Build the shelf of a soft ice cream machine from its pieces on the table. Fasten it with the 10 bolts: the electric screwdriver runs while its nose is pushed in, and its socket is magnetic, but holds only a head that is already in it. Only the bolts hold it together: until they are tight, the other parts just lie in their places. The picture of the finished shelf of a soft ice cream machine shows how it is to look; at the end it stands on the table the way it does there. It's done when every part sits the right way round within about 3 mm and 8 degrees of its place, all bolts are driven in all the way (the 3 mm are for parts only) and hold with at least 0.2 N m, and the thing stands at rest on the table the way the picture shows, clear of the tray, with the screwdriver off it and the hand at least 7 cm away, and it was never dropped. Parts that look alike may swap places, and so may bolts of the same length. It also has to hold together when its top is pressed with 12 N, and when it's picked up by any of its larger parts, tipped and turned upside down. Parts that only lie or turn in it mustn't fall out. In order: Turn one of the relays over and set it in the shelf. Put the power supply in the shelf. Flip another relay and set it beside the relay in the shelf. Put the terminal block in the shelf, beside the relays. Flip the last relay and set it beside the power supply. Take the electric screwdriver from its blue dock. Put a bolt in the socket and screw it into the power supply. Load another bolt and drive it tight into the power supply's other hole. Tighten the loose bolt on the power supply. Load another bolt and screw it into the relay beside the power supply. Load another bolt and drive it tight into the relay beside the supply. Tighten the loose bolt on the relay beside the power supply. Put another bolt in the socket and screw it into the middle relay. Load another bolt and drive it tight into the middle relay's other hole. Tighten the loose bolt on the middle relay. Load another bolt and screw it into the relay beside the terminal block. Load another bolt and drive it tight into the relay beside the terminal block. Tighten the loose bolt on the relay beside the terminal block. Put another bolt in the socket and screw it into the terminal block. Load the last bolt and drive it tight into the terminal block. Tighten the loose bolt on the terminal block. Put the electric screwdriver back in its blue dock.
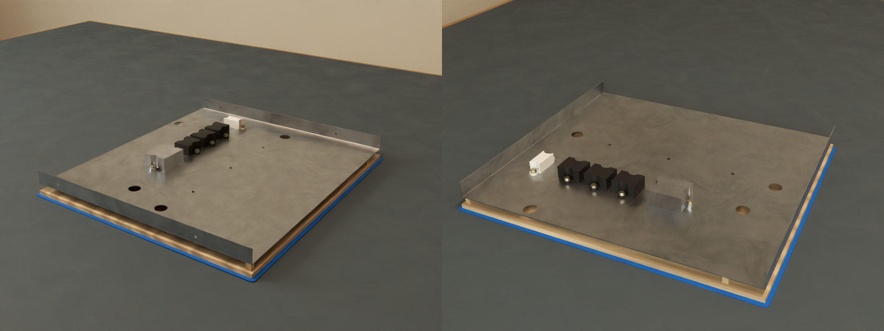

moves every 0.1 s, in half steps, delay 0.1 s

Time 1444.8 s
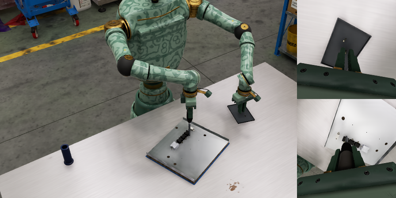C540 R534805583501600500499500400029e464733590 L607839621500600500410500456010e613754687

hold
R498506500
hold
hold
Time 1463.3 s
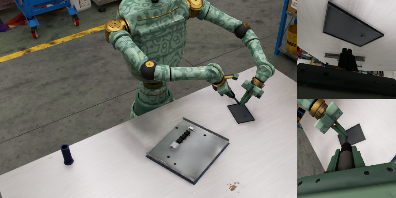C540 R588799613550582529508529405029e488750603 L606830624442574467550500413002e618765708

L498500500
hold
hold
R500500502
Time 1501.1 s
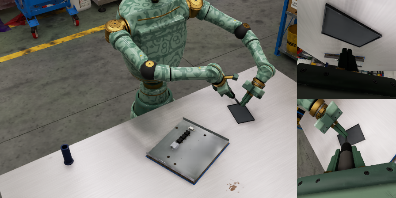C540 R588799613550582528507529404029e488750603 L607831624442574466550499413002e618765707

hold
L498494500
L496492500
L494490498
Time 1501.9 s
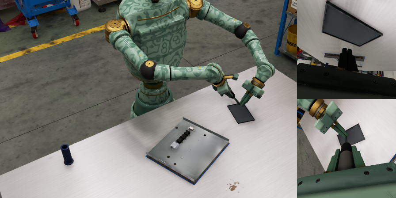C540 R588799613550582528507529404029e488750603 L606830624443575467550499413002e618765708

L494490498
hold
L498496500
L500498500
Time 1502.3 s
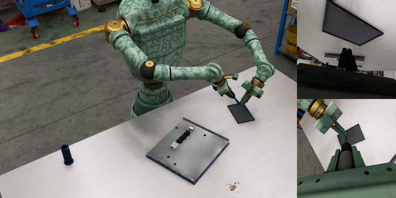C540 R588799613550582528507529404029e488750603 L606830624443575467550499413001e618764708

L500500500
L500500502
hold
hold
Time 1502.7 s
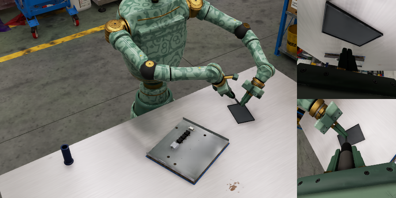C540 R588799613551582528507529404029e488750603 L606830624442574466550499413001e618765708

hold
hold
hold
hold
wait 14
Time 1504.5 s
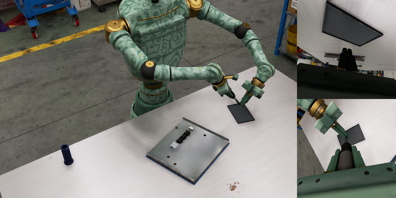C540 R588799613551581528507529404029e488750603 L606830624442574466550499413001e618765708

L498500500500500500514
L498500500500500500509
hold
hold
R496494500 L502502502
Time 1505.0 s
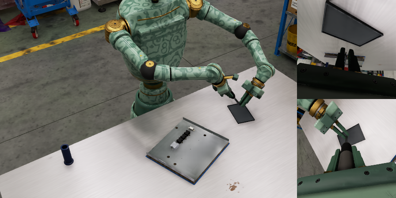C540 R588799613550582528507529404029e488750603 L606830624442574466550499413010e618765707

R490484497 L508510507
R475478490498500504500 L511514515502500496500
R445484482493500514500 L514500535509500485500
R417490475489500521500 L514480557516500471500
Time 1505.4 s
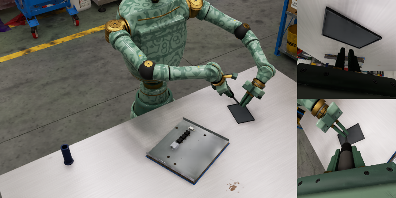C540 R586797612549582528507528404029e486748601 L608832625443575467550499413010e618765708

R402492469484500527500 L513460573521502461500
R398492467482498531500 L511450579525502458500
R398494465484498531500 L513446583527500456500
R398494463484500531500 L513448581527500458500
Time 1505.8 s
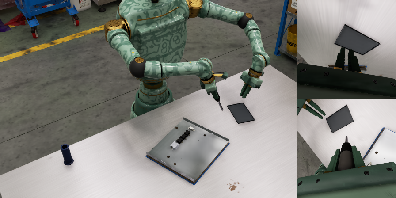C540 R566795606533593518502518402029e476739594 L611825640465591479549499413010e624754720

R398494465482500531500 L511450573525500462500
R400498467484500531500 L508458561520500465500
R414510472486500527500 L505470542516500475500
R435522480491500519500 L504482526511500485500
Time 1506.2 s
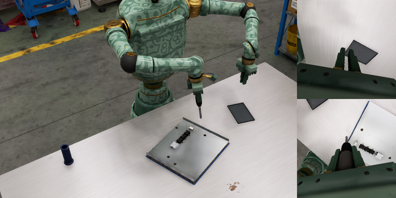C540 R544795599511599506500506400029e467729591 L614815655494600495549498413010e627744728

R465528488495500512500
R488526495 L500496504
R498514500 L500498502
hold
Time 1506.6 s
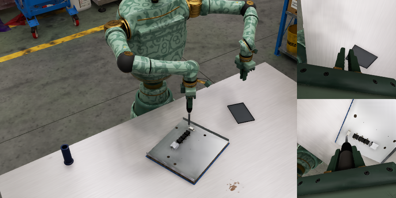C540 R535801596501600501500501400029e465729590 L614812659501600499549499413010e627742729

hold
hold
hold
hold
R500498502498500500500
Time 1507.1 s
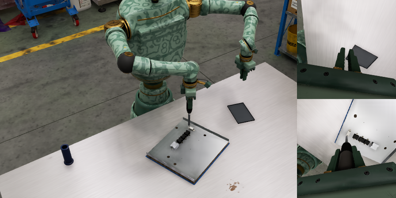C540 R535801596501600501500501400029e465729590 L614813659501600499549499413010e627742729

hold
hold
R498496500
hold
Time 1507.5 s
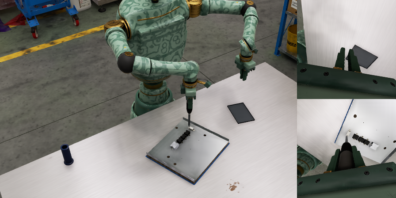C540 R535801596501600500500500400029e465729590 L614813659501600499549499413010e627742729

hold
hold
hold
hold
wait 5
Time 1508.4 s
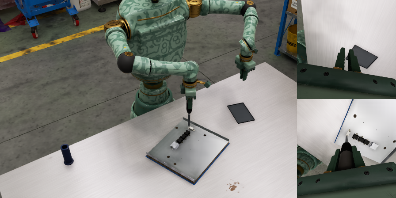C540 R535801596501600500500500400029e465729590 L614812659501600499549499413010e627742729

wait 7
R500500500
R500504500
R500506502
R498504502
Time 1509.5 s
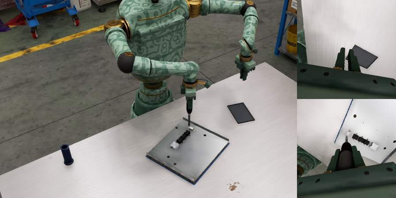C540 R535802595501600500500500400029e465730590 L614812659501600499549499413010e627742729

R498504500
R500504500
R500502502
R500502502
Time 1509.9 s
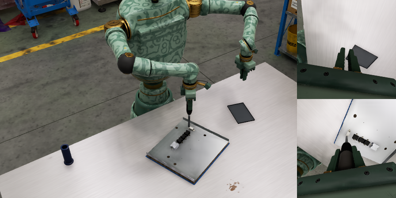C540 R535803595501600500500500400029e465731590 L614812659501600499549499413010e627742729

R500502500
R500504500
R498504502
R498504502
